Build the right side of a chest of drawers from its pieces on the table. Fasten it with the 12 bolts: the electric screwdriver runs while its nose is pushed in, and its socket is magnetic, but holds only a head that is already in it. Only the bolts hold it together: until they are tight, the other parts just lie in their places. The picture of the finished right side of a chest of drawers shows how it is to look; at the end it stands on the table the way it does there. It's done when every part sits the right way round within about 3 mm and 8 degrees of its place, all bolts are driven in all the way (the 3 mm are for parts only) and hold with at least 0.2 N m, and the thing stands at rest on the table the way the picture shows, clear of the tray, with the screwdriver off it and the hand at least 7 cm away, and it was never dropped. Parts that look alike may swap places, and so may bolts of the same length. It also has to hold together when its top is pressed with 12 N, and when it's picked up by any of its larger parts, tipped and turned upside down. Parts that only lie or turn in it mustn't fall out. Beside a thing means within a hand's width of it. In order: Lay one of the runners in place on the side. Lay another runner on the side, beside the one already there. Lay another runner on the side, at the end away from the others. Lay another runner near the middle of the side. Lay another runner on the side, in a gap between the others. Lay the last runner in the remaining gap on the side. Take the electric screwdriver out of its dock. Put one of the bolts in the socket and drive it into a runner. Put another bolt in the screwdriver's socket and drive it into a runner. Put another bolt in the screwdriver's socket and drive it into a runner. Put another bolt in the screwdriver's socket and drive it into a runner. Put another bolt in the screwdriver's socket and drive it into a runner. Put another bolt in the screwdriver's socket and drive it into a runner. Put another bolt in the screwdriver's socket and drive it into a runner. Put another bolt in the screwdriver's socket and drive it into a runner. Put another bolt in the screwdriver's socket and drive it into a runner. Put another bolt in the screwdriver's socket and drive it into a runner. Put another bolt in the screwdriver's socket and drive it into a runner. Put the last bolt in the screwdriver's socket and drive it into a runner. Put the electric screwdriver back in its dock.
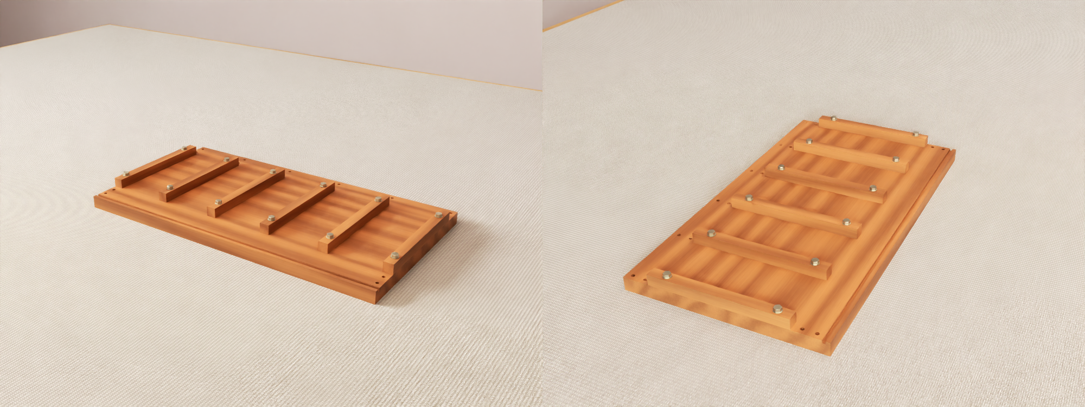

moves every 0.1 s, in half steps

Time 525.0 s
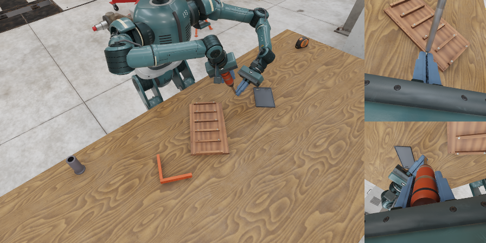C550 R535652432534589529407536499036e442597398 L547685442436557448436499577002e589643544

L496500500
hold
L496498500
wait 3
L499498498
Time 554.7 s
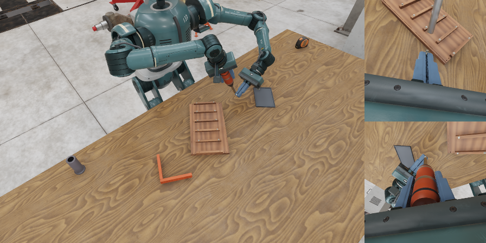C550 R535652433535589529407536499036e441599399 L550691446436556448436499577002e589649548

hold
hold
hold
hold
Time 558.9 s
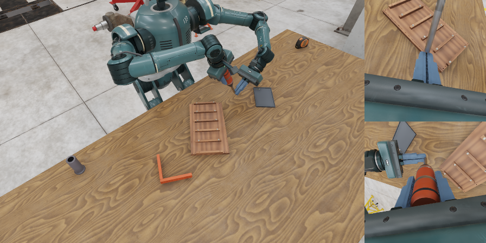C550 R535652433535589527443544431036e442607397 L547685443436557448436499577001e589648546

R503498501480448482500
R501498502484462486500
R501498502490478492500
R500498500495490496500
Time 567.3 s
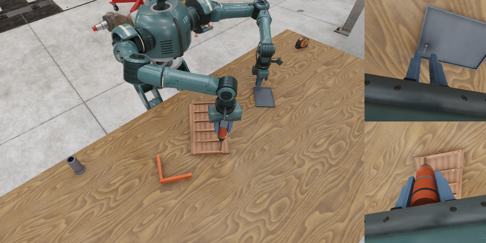C550 R524672379498600499400498494036e452609399 L585707479502600501494501400017e591635553

R500502500
hold
R499500503
R499500503
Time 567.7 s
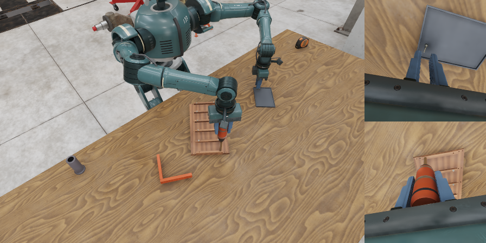C550 R524673379498600499400498494036e452609399 L585707479502600501494501400017e591635553

R500502500
hold
R500504500
R500498500
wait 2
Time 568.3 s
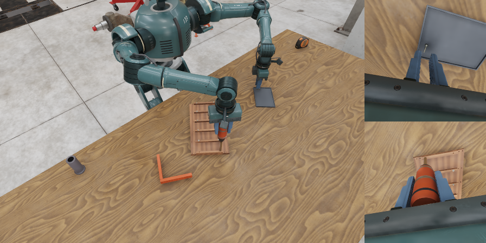C550 R524673379498600499400498494036e452609399 L585707479502600501494501400017e591636553

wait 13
R498500501
R498502501
R500506500
R500510500
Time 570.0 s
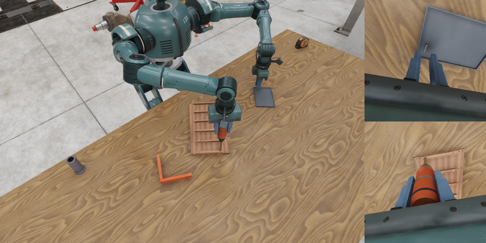C550 R524673379498600499400498494036e452609399 L585707479502600501494501400017e591635553

R500512500 L500500500500500500497
R500512500 L502502499
L503506501500502500500
R500510500 L504512500500504500500
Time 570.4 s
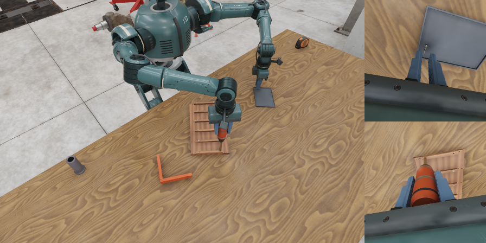C550 R524674379498600499400498494036e452609399 L585707479502600501494501400014e591636553

L507516500500506500500
L509516499
L506516499500504500500
L504514500
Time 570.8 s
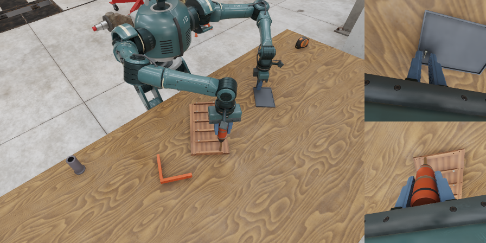C550 R524674379498600499400498494036e452610399 L587711479502600500490501400014e591637552

L501510502
L500506500
R500510500 L500504500
L502504499
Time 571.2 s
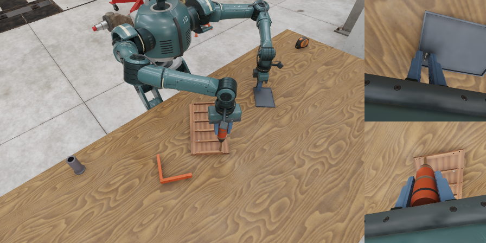C550 R524674379498600499400498494036e452610399 L587712479502600500490501401014e591637552

hold
L502504499500500500493
hold
hold
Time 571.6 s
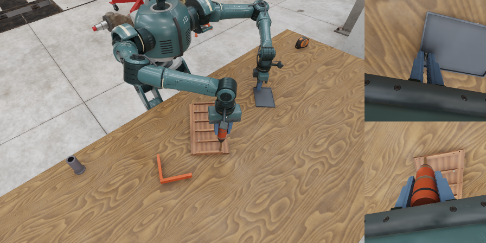C550 R524674379498600499400498494036e452610399 L587712480502600501490501400007e591637552

hold
hold
hold
hold
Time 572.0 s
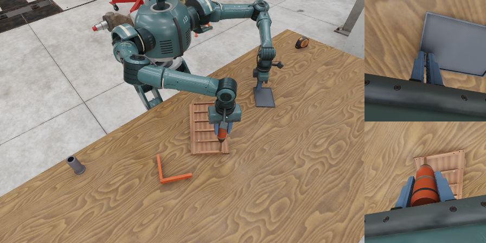C550 R524674379498600499400498494036e452610399 L587712479502600501490501401006e591637552

L500504496
L500502493
R502510499 L499502491
L500504488
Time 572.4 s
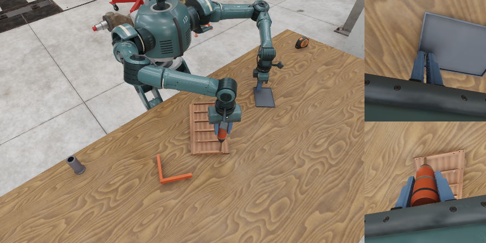C550 R524674379498600499400498494036e452610399 L587712479502600501490501400006e591637552

R500510500 L499504491
L499504494500500500504
hold
hold
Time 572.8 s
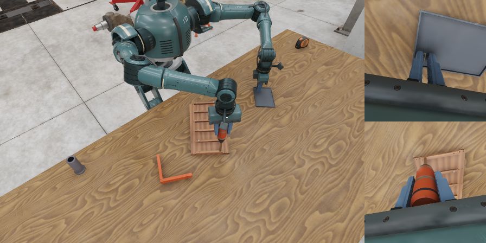C550 R524675379498600499400498494036e452610399 L587712477502600501490501401010e591638550

hold
R500510500
L500500500
L498502501
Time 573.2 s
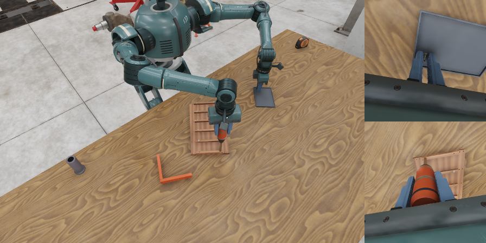C550 R524675379498600499400498494036e452610399 L587712477502600501490501401010e591638550

L496504500
R501510502 L494504501
L494504501
L494504501
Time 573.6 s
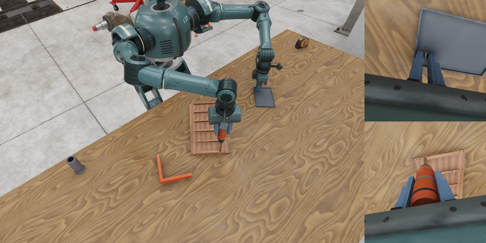C550 R524675379498600499400498494036e452610399 L586713478502600501490501400010e591638551

R498510501500500500500 L494504501
hold
L496504500
R500510500 L496504500501500502490
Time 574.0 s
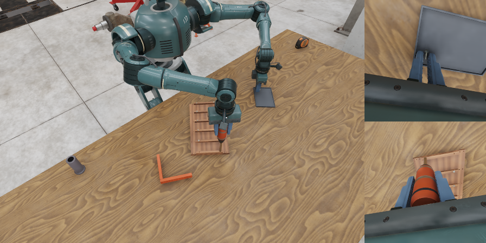C550 R524675379498600499400498494036e452610399 L585713478503600500490501400010e591638551

hold
hold
hold
hold
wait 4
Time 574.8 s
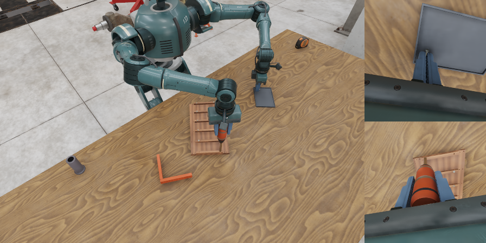C550 R524675379498600499400498494036e452610399 L585713478502600501490501401002e591638550

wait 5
R498508501
R497504499 L502502499
R493500497503500498500 L500494500
R489500493508500493500 L500482500
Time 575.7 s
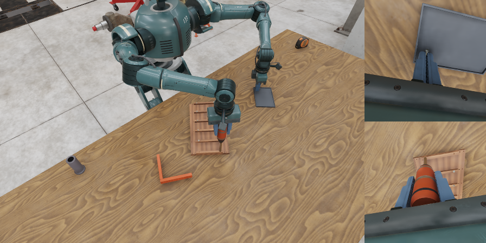C550 R523674379500600500400500494036e451610398 L585712478502600501490501401002e591638551

R483500487511500487500 L499466498498504501500
R479500480515500482500 L495458496497512502500
R475502478516500481500 L489462490494522506500
R473504479517500478500 L485470483490532511500
